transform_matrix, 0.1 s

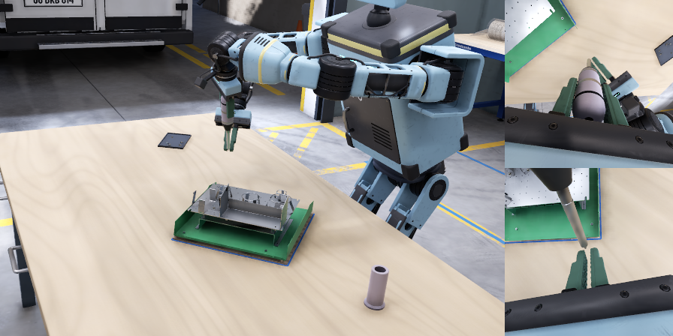R 491 -148 897, 36 51 -79, 82 -57 0, 7. L 533 -83 1045, -23 -31 -93, 1 -95 31, 36. Base. Camera 1226 1378 1546, -44 -81 -39, -89 45 6
right matrix: 0.447 0.821 0.355 0.491 0.647 -0.571 0.506 -0.148 0.618 0.004 -0.786 0.897; gripper: 0.007
left matrix: 0.974 0.012 -0.225 0.533 -0.059 -0.950 -0.306 -0.083 -0.218 0.311 -0.925 1.045; gripper: 0.036
base: 0.000 0.000 0.000

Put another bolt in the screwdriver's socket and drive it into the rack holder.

right matrix: 0.450 0.821 0.351 0.485 0.651 -0.571 0.500 -0.161 0.611 0.004 -0.792 0.907; gripper: 0.018
left matrix: 0.976 0.009 -0.215 0.532 -0.056 -0.955 -0.291 -0.067 -0.208 0.296 -0.932 1.054; gripper: 0.000
